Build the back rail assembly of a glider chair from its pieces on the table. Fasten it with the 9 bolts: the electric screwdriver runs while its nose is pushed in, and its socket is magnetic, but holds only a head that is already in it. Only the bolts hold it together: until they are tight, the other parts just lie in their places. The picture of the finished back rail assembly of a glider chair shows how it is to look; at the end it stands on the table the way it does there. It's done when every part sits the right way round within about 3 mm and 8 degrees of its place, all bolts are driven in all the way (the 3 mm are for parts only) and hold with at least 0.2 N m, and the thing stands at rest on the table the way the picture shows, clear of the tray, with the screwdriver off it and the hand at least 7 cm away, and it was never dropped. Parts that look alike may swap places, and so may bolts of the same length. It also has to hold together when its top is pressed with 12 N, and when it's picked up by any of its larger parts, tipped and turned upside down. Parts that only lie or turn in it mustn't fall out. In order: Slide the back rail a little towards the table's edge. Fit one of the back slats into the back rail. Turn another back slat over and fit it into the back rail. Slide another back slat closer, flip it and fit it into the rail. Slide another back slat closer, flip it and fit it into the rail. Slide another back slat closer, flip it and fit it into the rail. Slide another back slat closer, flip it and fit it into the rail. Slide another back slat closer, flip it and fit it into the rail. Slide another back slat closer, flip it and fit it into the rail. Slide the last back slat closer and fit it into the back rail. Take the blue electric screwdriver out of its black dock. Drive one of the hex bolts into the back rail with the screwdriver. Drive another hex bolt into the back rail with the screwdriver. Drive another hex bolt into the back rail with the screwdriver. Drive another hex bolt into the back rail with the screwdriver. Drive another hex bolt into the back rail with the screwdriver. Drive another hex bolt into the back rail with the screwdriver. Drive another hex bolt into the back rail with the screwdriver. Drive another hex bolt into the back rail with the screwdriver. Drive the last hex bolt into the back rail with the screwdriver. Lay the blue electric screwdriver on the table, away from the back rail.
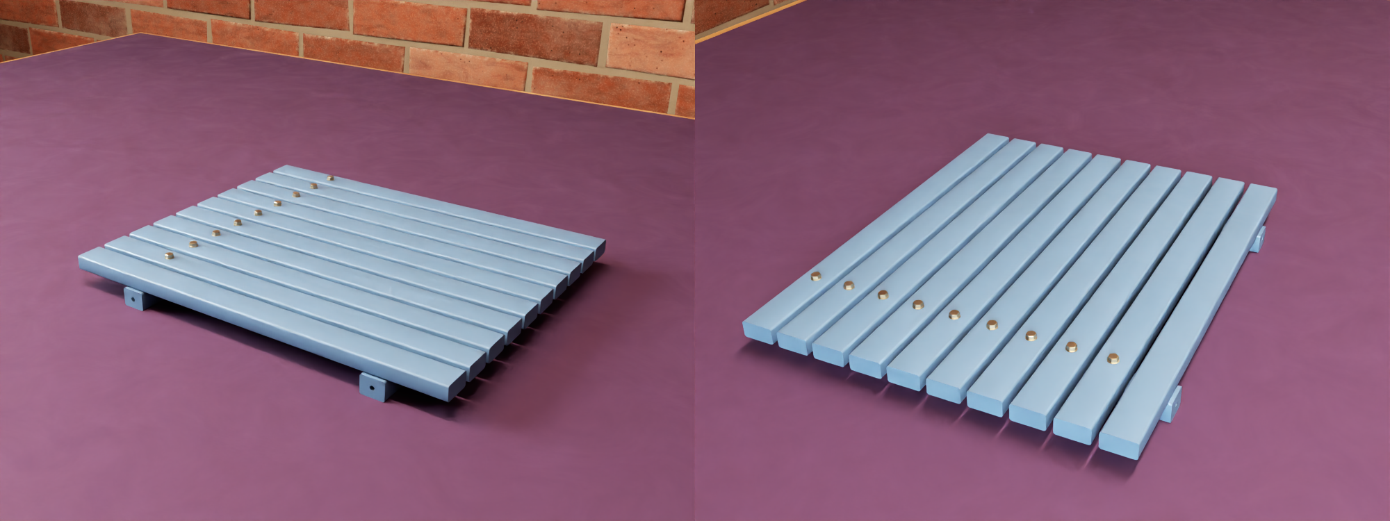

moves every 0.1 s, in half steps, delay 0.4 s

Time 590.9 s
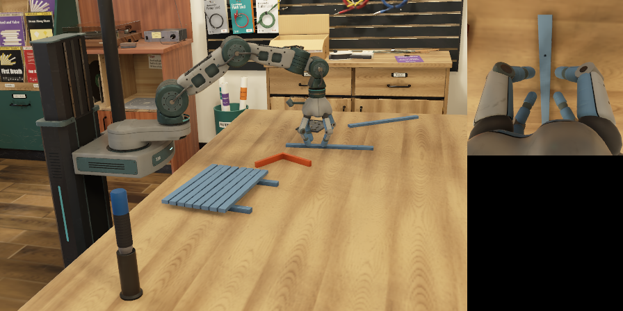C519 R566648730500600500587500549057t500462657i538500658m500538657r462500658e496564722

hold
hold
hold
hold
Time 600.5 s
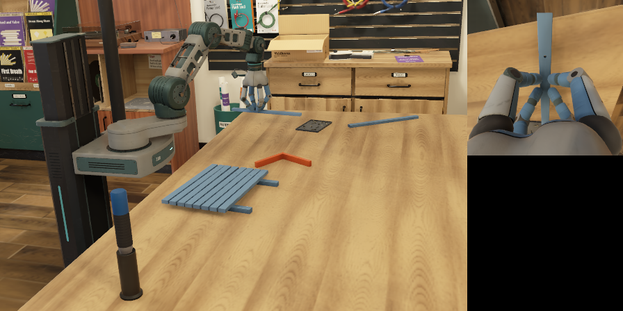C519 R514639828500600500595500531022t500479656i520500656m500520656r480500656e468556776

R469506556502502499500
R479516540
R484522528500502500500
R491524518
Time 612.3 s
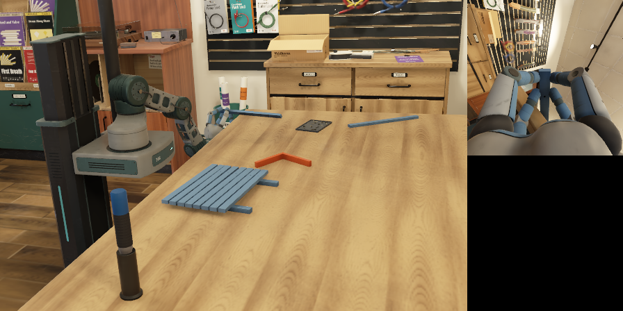C519 R481654867539436566538446425029t500475656i523500657m500523657r475500657e434630805

Rm500504500r496500500
hold
Rt500501500
Rt500499500i505500500m500505500r498500500
Rt500493501i509500500m500510500r493500500
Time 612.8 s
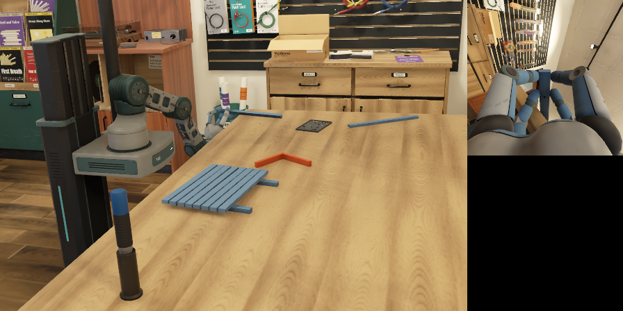C519 R481654867539436566538446425037t500471657i527500657m500526657r471500657e434630805

Rt500492501i509500500
hold
hold
Rt500499500
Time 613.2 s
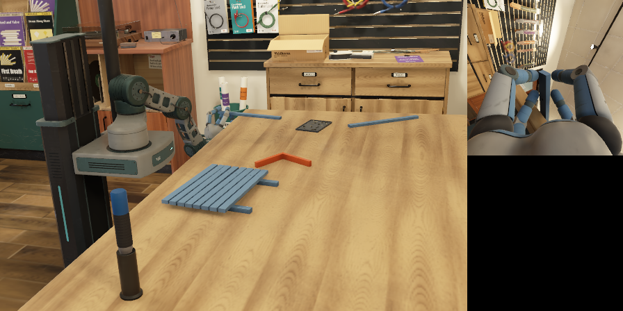C519 R481653867539436566538446425042t500469657i531500657m500530657r468500657e434630805

Rt500497500i502500500m500502500r497500501
Rt500493500i506500500m500506500r493500501
Ri506500500
Rr495500500
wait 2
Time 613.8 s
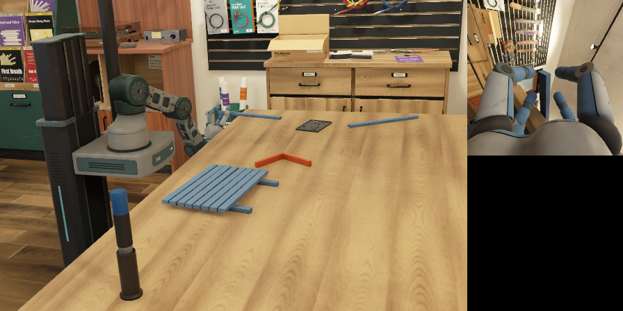C519 R481653867539436566538446425058t500462657i538500657m500539657r462500657e434630805

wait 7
R499500498498500501500
R499500496493500504500
R496500495484500509500t500499500i501500500m500502500r499500500
R495500491476500516500
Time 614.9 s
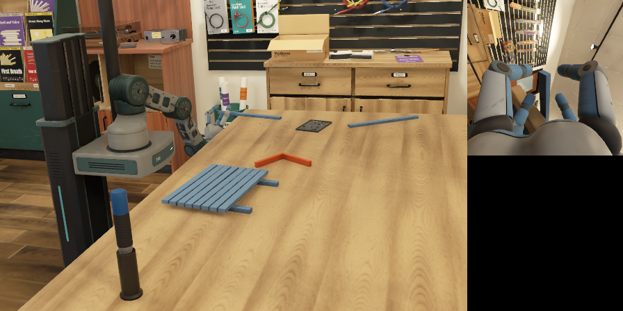C519 R481653867539436566538446425070t500455658i544500658m500544657r455500658e434630805

R495500489469500520500t500498500i502500500r498500500
R494498487459500523500t500499500
R494494487452500528500r499500500
R493490490447500531500
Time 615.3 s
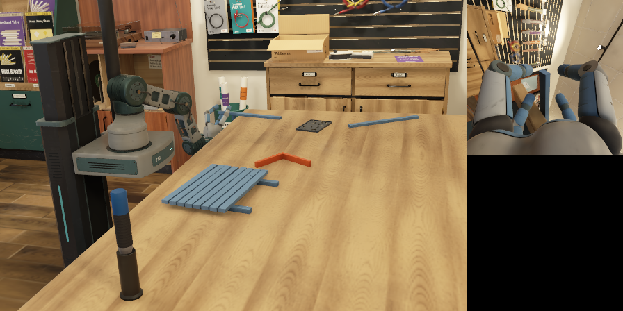C519 R480654866541443571541441430071t500455658i545500658m500545657r455500658e434625806

R494488494447502531500
R496488495456502526500e485396519
R499488496466500519500
R499490498470500518500
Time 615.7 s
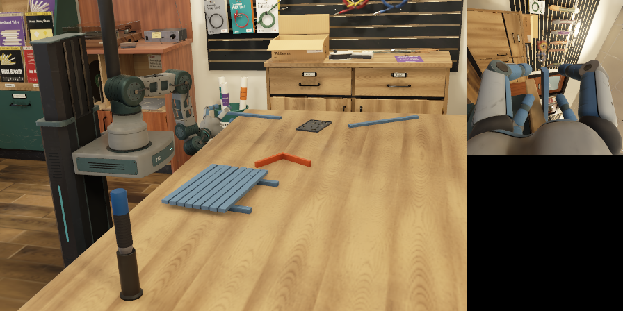C519 R479654864549477584553431450073t500454658i546500658m500546657r454500658e435604809

R502492499474502517500
R502490499479502513500
R503492501482502510500
R504492501484500509500
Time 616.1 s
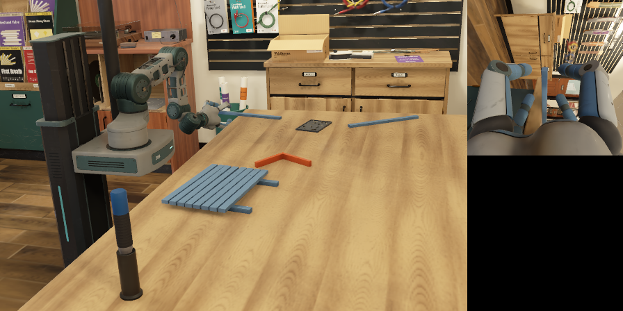C519 R478653863550512586565429472073t500454658i546500658m500546657r454500658e433581814

R502492499486500509500e504448444
R499494496486500509500
R493496498484498509500
R492496500482498510500
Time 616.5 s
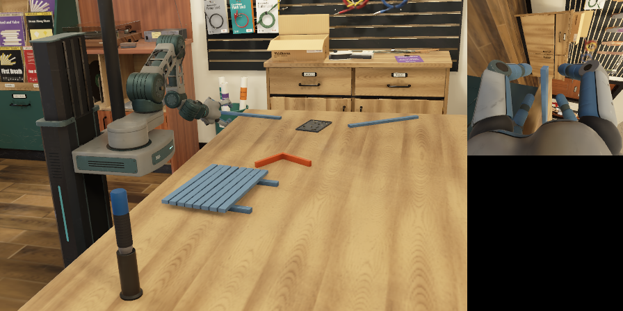C519 R479652863549529582571432481073t500454658i546500658m500546657r454500658e432569814

R497492499472500517500
R501484502456500526500t500501500i499500500m500499500r501500500
R505474503446496534500
R509468503442496537500
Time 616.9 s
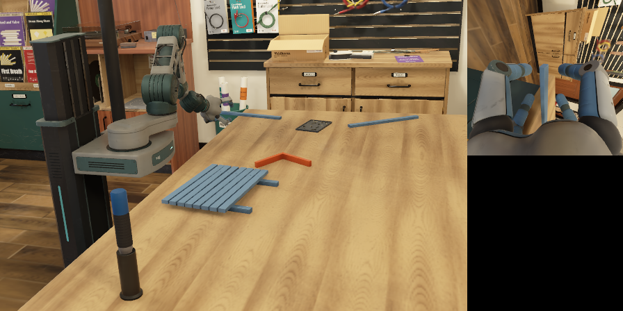C519 R479651862548540578575435488073t500454658i546500658m500546657r454500658e434559802

R526466502440498538500t500503499i496500499m500496499r504500499
R544464501442498537500t500507499i489500498m500489498r511500498
R556466499448500533500t500513497i480500495m500480495r520500495
R557472495453500529500t500519494i471500490m500471490r529500490
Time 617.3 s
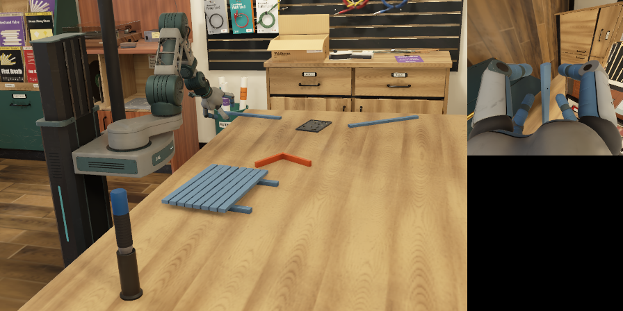C519 R480649862538570560586449506072t500454658i546500658m500545657r454500658e440546784

R551482490461502523500t500512497i483500495m500484495r517500495
R550494486470502518500t500494503i511500504m500511504r489500504
R541502485477502513500
R531504486482502510500t500492504i515500506m500514506r486500506
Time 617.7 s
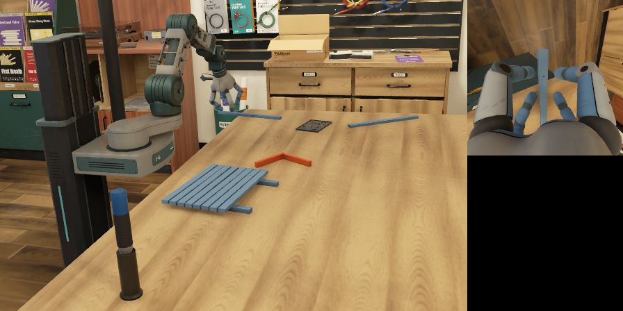C519 R487642860517595527595477522050t500464656i533500655m500532655r467500655e448547783

R522502489487502506500t500497501i507500502m500507502r493500502
R517502493491500505500t500499500m500503501
R513502494495500504500
R509502495497500503500
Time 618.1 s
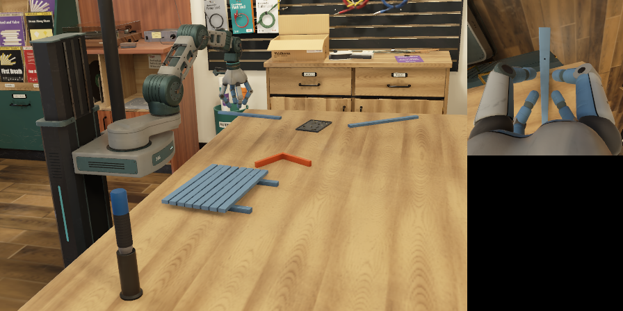C519 R496641857504600507597494525052t500463657i534500656m500534656r466500656e456558792

R504500499498500501500i501500500
hold
R500500500
hold
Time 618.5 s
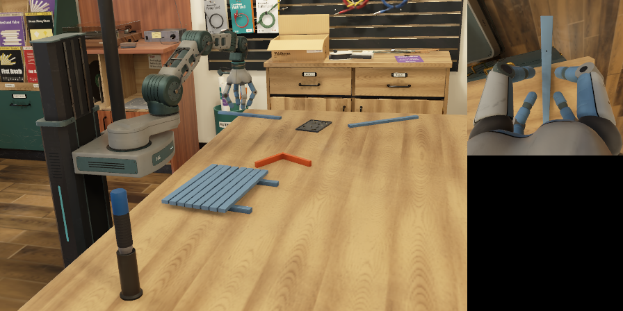C519 R499641855501600501597499525057t500462657i538500657m500538658r462500657e460565795

hold
hold
hold
hold
hold
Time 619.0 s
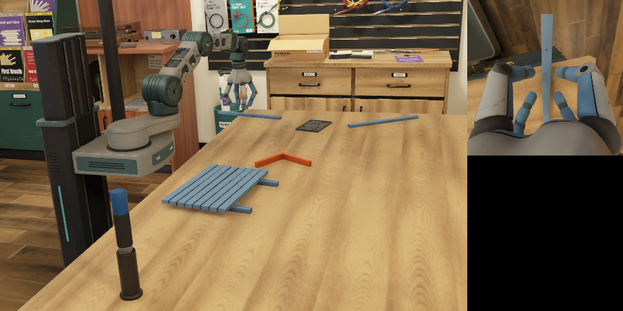C519 R499641855500600500597499525058t500462657i539500657m500538658r462500657e460566795

R500504500
R501514502
R501524502
R501530502
R501528502
R501524502
R500518500
R500514500
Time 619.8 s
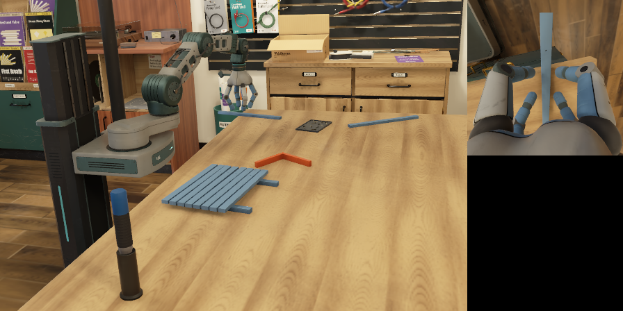C519 R499644855500600500597499525058t500462657i539500657m500538658r462500657e460567796

R500510500
R500506500
R500504500
hold
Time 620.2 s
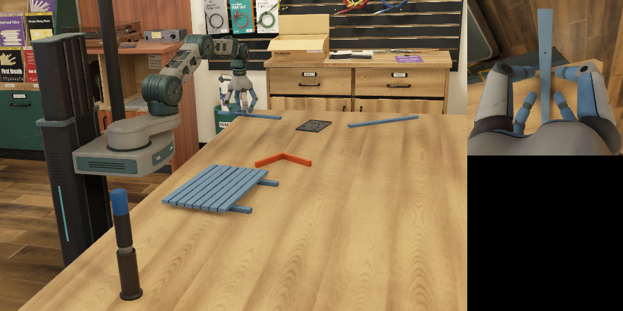C519 R500649856500600500597500525058t500462657i539500657m500538658r462500657e461569797

Rr499500500
hold
Rm500501500
hold
R500500500
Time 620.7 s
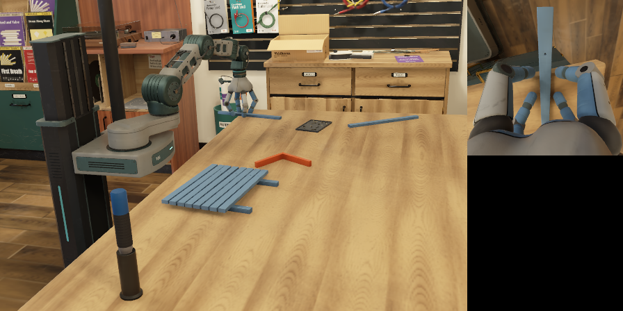C519 R500651856501600500597499525058t500462657i539500657m500538657r462500657e461569797

R500496500
R499494498r499500501
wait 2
Rr501500500
Rt500505500i495500500m500495500r506500499
hold
Rt500505500m500495500r506500500
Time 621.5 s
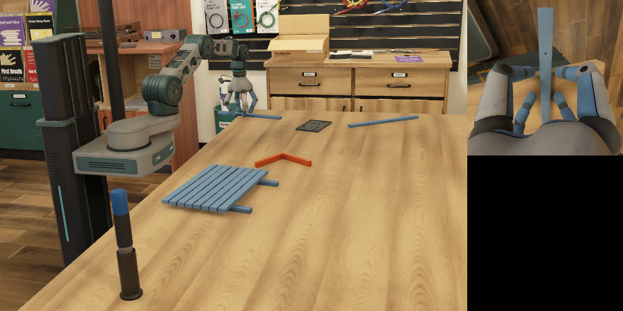C519 R500650856501600500597499525058t500462657i539500657m500539657r461500658e461569797

Rt500505500i495500500m500495500r505500500
Rt500505500i495500500m500495500r504500500
Rt500505500i495500500m500495500r505500500
Rt500505500i495500500m500495500r505500500
Rt500505500i495500500m500495500r505500500
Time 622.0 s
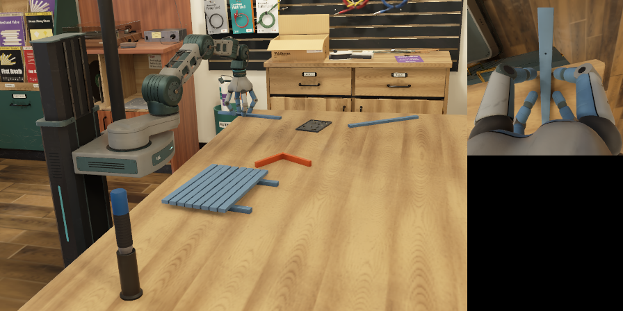C519 R500650856501600500597499525049t500466657i534500657m500534657r466500657e461569797

Rt500505500i495500500m500495500r505500500
Rt500505500i495500500m500495500r505500500
Rt500500499i501500500m500501500r505500500
R500500500t500502499i498500499m500497499r501500499
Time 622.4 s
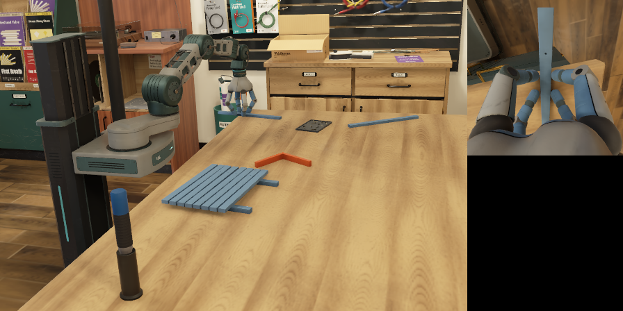C519 R500650856500600500597499525038t500472657i529500657m500529657r471500657e461569797

Rt500506497i490500496m500490496r507500496
Rt500510496i483500493m500483493r514500493
Rt500512495i480500491m500480491r518500492
Rt500507498i490500496m500490496r509500497
Rt500504499
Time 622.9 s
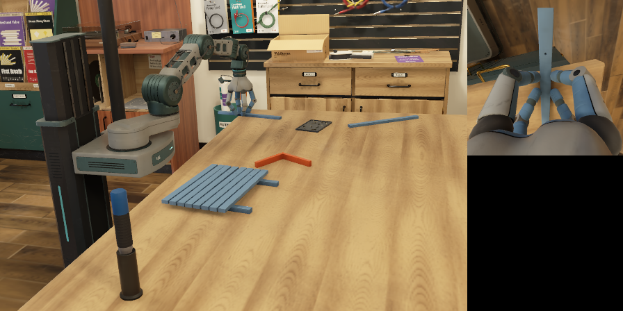C519 R500650856501600500597499525033t500475657i527500658m500527658r476500658e461569797

Rt500505498i492500496m500492496r508500496
Ri491500496m500491496r509500496
Rt500506497i490500495m500489495r510500495
Rt500507496i488500494m500488494r512500494
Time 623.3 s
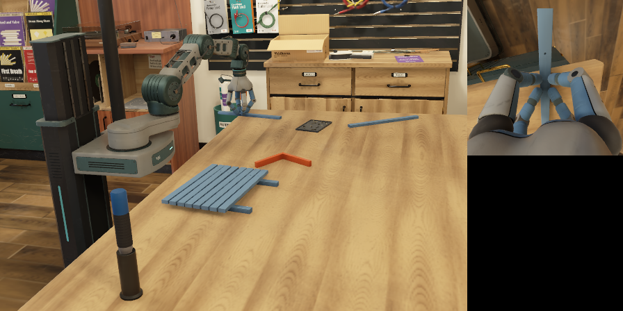C519 R500650856501600500597499525022t500480656i521500656m500521656r480500656e461569797

Rt500508496i487500494m500487494r513500494
Ri486500493m500486493r514500493
hold
hold
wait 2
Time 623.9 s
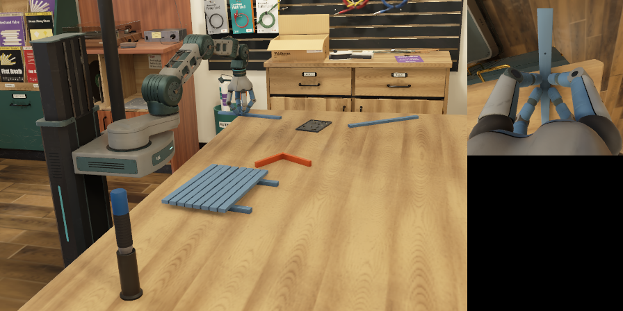C519 R500650856501600500597499525022t500480656i521500656m500521656r480500656e461569797

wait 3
R500498500
R500492500
R500480500
R499470498
R501460497
R503454495
R502460480500504500500
R502472460498508501500
